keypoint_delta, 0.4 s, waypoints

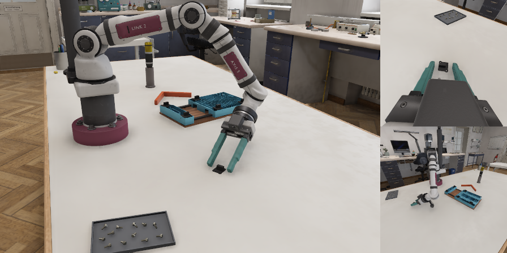R 78 412 754, -45 56 -70, -84 0 54, 46. Camera 1186, 0 38 93, 100 0 0

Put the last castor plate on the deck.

R488443481518545535526545530
